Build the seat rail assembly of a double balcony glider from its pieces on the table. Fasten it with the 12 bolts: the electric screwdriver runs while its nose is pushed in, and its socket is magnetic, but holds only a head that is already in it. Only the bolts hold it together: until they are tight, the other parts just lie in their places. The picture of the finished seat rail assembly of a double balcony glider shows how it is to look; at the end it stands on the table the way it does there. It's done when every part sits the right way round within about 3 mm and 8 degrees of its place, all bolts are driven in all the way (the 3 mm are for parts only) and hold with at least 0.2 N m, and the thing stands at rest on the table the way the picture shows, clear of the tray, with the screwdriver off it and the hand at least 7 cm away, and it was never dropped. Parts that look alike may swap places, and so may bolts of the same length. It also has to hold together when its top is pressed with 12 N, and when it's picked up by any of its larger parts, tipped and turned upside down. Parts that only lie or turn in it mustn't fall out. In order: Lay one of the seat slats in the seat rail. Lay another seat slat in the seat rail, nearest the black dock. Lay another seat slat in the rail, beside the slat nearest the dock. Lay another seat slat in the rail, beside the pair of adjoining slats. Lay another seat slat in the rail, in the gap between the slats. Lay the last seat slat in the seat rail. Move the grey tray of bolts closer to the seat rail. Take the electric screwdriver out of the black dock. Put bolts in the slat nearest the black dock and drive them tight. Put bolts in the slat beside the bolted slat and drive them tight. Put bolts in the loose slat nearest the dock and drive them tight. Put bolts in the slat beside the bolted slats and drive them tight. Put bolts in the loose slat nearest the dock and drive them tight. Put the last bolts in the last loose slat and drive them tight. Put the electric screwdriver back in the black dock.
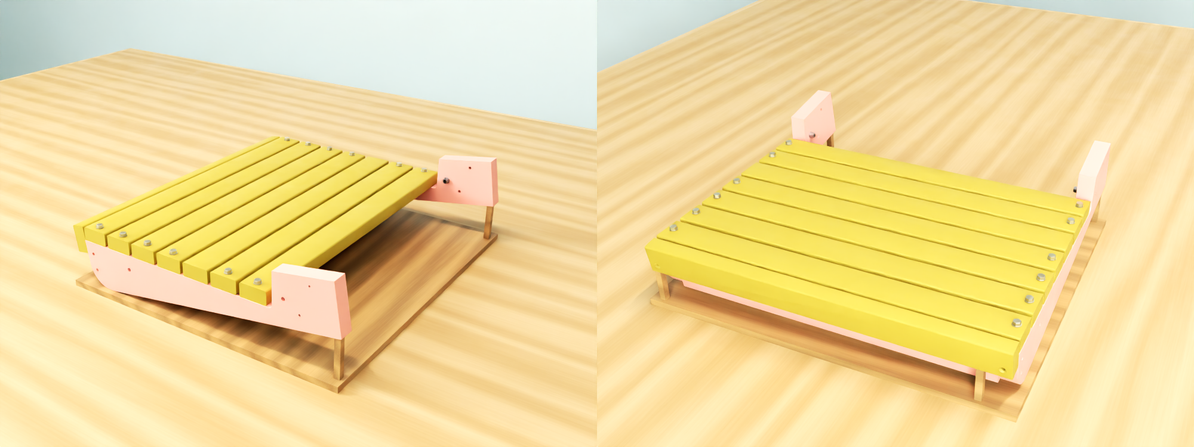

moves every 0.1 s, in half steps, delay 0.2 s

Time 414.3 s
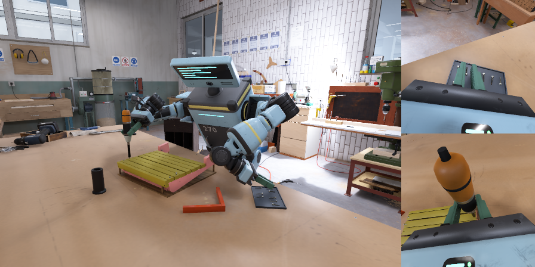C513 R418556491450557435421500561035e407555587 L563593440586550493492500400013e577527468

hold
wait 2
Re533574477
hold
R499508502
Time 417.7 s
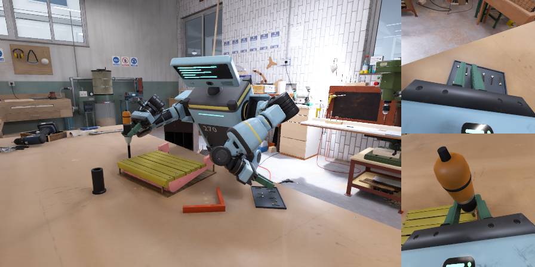C513 R418558491449556435421499561035e412567584 L563593440586550493492500400013e577526468

R498486499e492476501
R505472494e487456497
R520460480497492500500e491446488
R542464464500482500500e501454478
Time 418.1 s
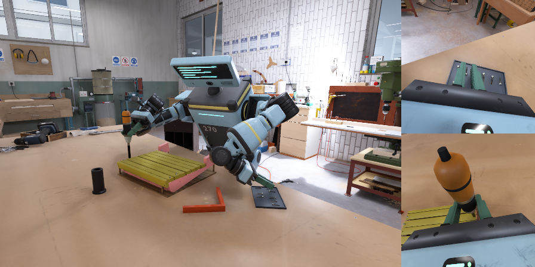C513 R418555491450557435421500561035e411562584 L562593440586550493492500400013e577526468

R565474449500474500500
R579484437500466500500
R585490429498462499500
R586492427497462500500
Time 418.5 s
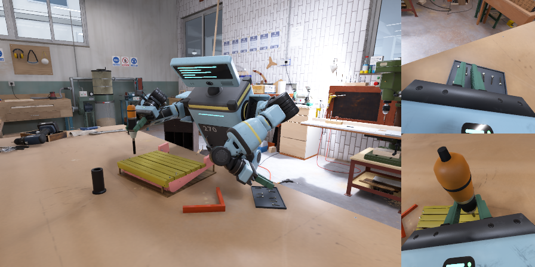C513 R431550480463557427411500545035e414556577 L563593440586550493492500400013e577526468

R589492430499462502500
R591494434500460500500
R594498436498460499500
R593500435497462500500
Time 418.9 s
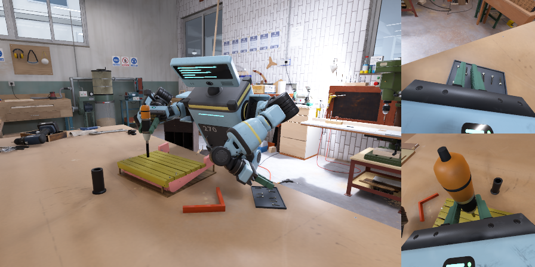C513 R450549465485557419402500518035e422554567 L563593440586550493492500400013e577526468

R591498434497462500500
R584498436498462499500
R577502443498466499500
R562504455499474502500
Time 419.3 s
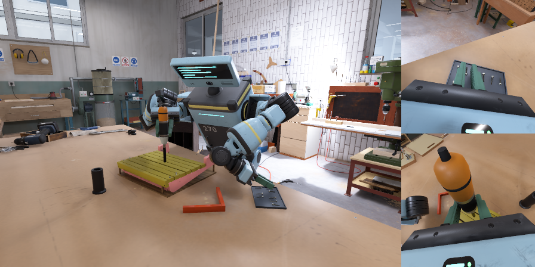C513 R469550450509557418401500489035e433552558 L563593440586550493492500400013e577526468

R543508470499482502500
R523512483498488499500
R508512493
R501508498
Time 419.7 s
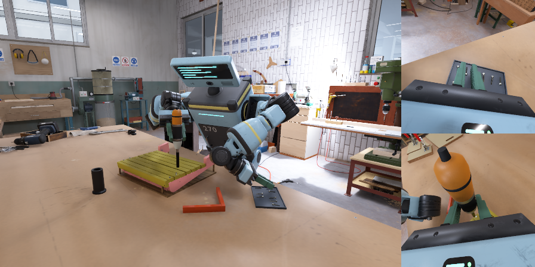C513 R479552443521557420403500475035e441550553 L563593440586550493492500400013e577526468

R500504500
R499504502
R499504502
R499504502
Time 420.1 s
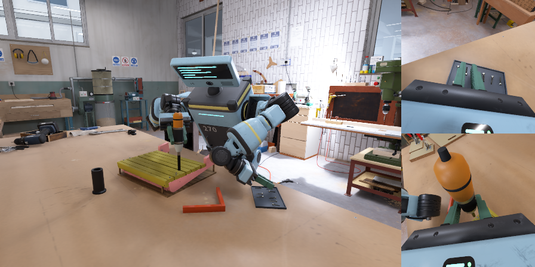C513 R479553443521556420403500474035e441552553 L563593440586550493492500400013e577526468

R502504501
hold
R500500500
hold
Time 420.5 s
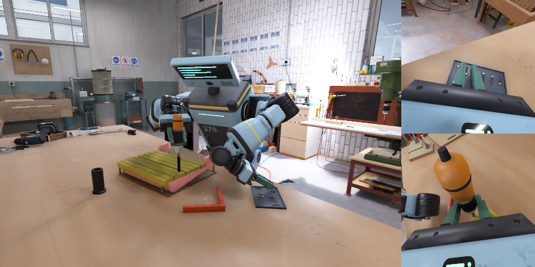C513 R479555443521556420403500474035e441552553 L563593440586550493492500400013e577526468

hold
R500498503
hold
hold
hold
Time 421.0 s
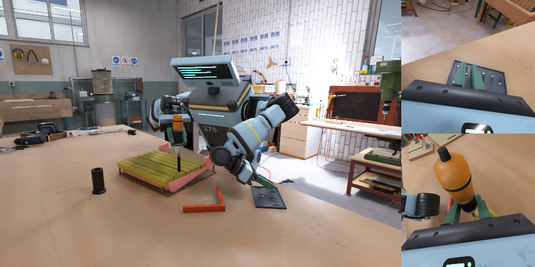C513 R479555443521556420403500474035e441553553 L563593440586550493492500400013e577526468

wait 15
R497498500
R490498500
R487498500
R488498503
R493500502
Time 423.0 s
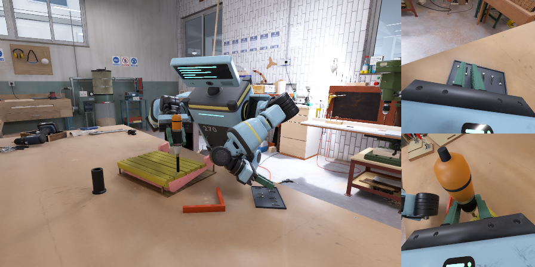C513 R478555443521556420403500474035e440552554 L563593440586550493492500400013e577526468

hold
R499502502
R499502502
R499502502
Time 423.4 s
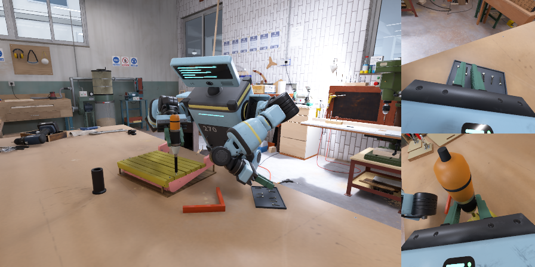C513 R477555443521556420403500474035e440553554 L563594440586550493492500400013e577526468

R500500500
hold
hold
hold
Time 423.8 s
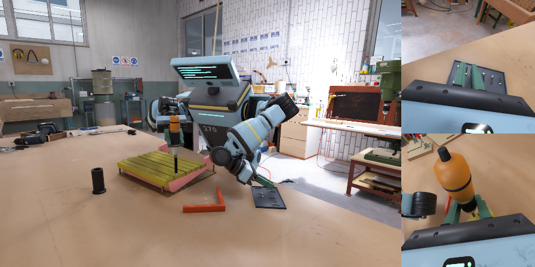C513 R477556443521556420403500474035e440553554 L563593440586550493492500400013e577526468

hold
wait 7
R499500502
R499504502
R499506502
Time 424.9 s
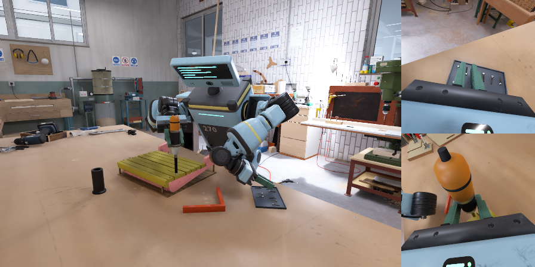C513 R477556443521556420403500474035e440553554 L563593440586550493492500400013e577526468

R500510500
R500512497
hold
hold
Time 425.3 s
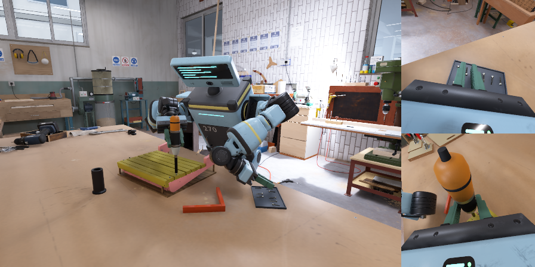C513 R477556443521556420403500474035e440554554 L563593440586550493492500400013e577526468

hold
R500504500
R500500500
R501498498
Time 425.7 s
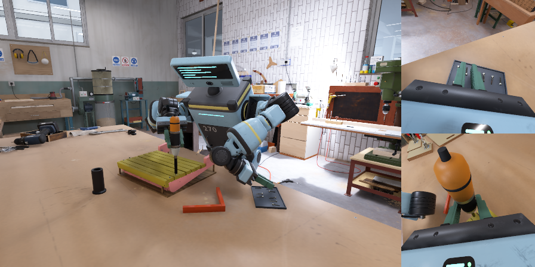C513 R477556443521556420403500474035e440554554 L563593440586550493492500400013e577526468

hold
hold
hold
hold
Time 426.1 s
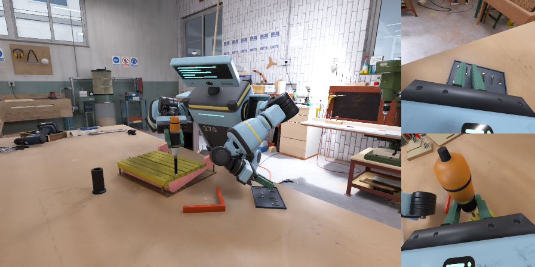C513 R477556443521556420403500474035e440553554 L563593440586550493492500400013e577526468

hold
hold
hold
hold
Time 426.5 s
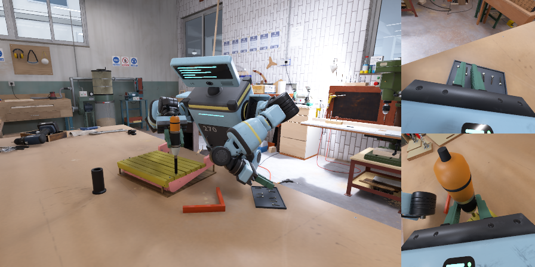C513 R477556443521556420403500474035e440553554 L563593440586550493492500400013e577526468

hold
hold
hold
hold
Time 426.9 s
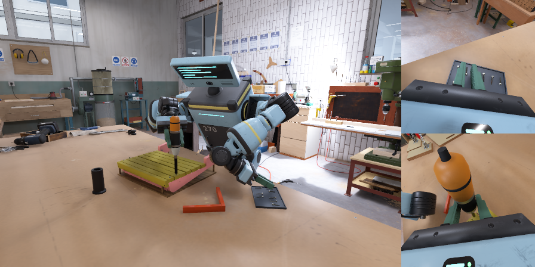C513 R477556443521556420403500474035e440553554 L563593440586550493492500400013e577526468

hold
hold
hold
R498500499
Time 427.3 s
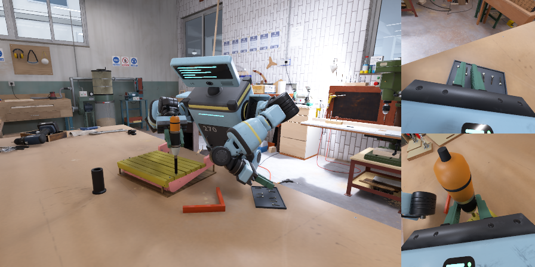C513 R477556443521556420403500474035e440553554 L563593440586550493492500400013e577526468

R496500499
R497500498
hold
R502500497
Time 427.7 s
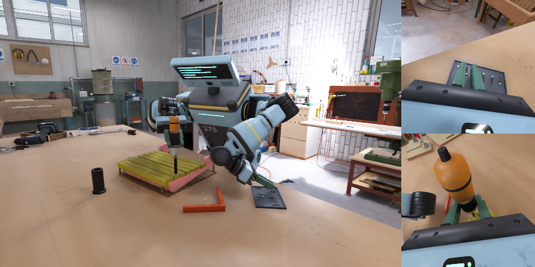C513 R476556443521556420403500474035e440553554 L563593440586550493492500400013e577526468

R504500498
R504500501
R503500502
R503500502
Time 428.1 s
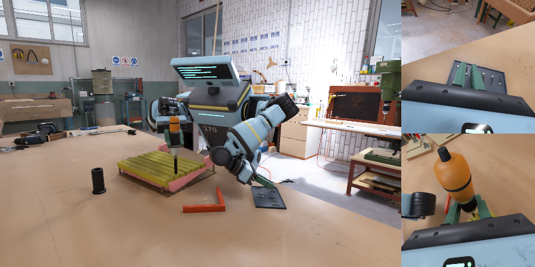C513 R477556443521557420403500474035e440553554 L563593440586550493492500400013e577526468

R500500503
R499500504
R498500503
R496500502
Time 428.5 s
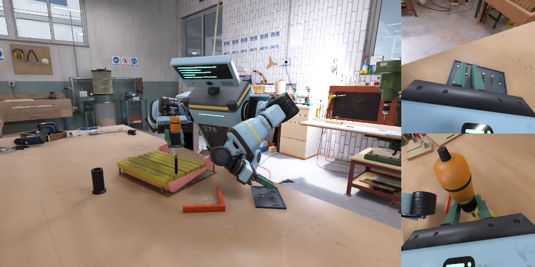C513 R477556443521556420403500474035e440554554 L563593440586550493492500400013e577526468

R496500499
hold
R498500499
R500500497
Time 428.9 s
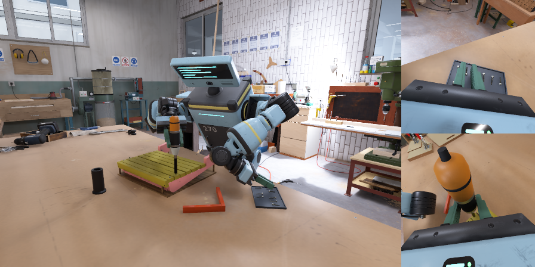C513 R476556443521556420403500474035e439554555 L563593440586550493492500400013e577526468

R501500496
hold
R503500500
R504500501
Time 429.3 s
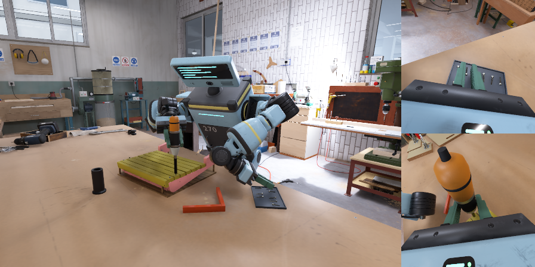C513 R476556443521557420403500474035e440553554 L563593440586550493492500400013e577526468

hold
R503500502
R500500503
R498500503
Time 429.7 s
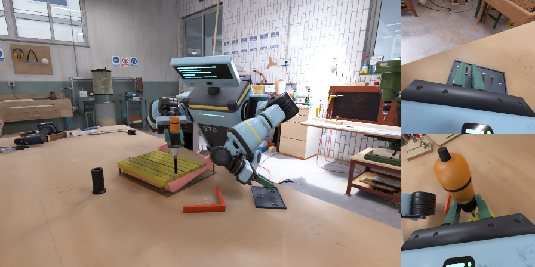C513 R477556443521556420403500474035e440553554 L563593440586550493492500400013e577526468

R496500502
R496500499
R497500498
R500500497
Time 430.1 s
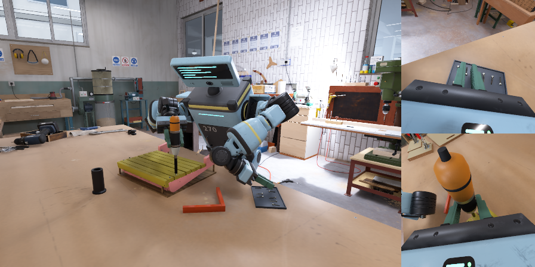C513 R476556443521556420403500474035e439554555 L563593440586550493492500400013e577526468

R502500497
hold
R503500500
R503500502
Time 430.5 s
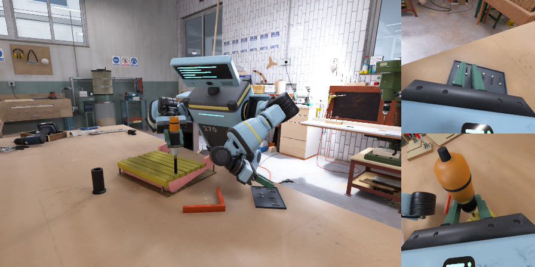C513 R476556443521557420403500474035e440553554 L563593440586550493492500400013e577526468

R500500503
hold
R497500500
hold
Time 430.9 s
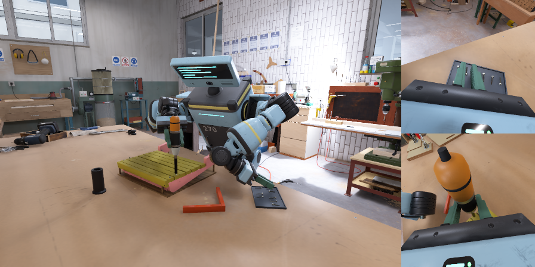C513 R477556443521556420403500474035e440554554 L563593440586550493492500400013e577526468

R498500499
hold
hold
R502500501
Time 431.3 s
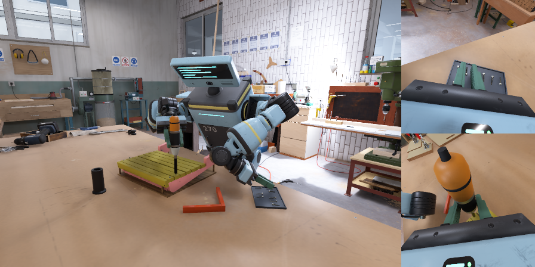C513 R476556443521556420403500474035e440554554 L563593440586550493492500400013e577526468

hold
hold
hold
hold
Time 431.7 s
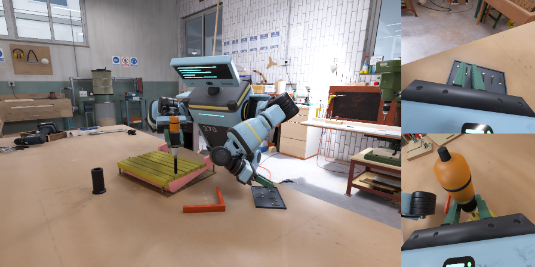C513 R476556443521556420403500474035e440554554 L563593440586550493492500400013e577526468

Re494484501
hold
R500504500
R500508500
R500510500
